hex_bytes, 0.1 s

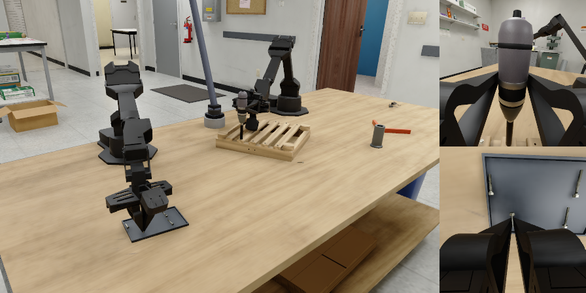R -187 492 689, -1 100 0, 83 0 56, 2. L 83 339 1217, -44 -7 -90, -90 0 44, 35. Camera 512, 0 37 93, 100 0 0

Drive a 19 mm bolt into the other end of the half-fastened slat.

7DC84E7607DC7B9824FFF8008008008008008009FA
